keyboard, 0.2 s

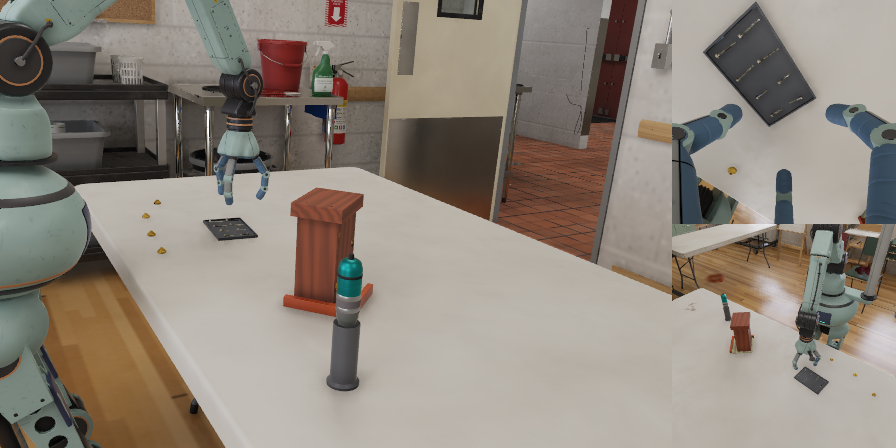R -208 389 1458, -2 100 -3, 76 -1 -64, 90, tips 0 -53 147, 46 26 146, -46 27 147. Base. Camera 494, 2 29 96, 100 -6 0

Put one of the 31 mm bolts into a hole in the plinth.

> a18 f17 w26 q6
